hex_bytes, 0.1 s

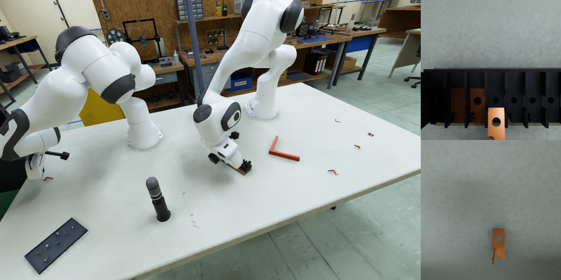R -768 549 598, -24 96 -13, 48 0 -88, 14. L 21 561 626, 24 94 23, 67 0 -74, 0. Camera 1360, -4 59 81, 100 7 0

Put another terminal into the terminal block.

800800800800800800D3E8007FF81B80188B800FFF
